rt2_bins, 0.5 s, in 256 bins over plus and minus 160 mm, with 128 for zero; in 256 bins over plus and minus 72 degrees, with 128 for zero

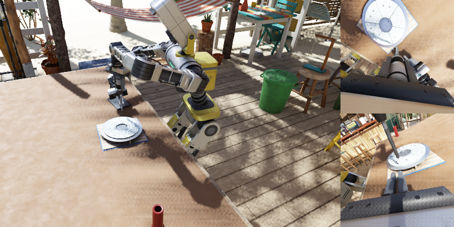R 384 -71 74, -12 95 -29, 98 7 -16, 7. L 394 -2 222, 0 0 -100, 62 -79 0, 33. Base. Camera 498 1232 873, -25 -79 -55, -96 28 4

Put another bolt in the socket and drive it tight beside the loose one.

0 132 84 119 70 154 92 235 160 159 112 128 128 128 201 128 128 128
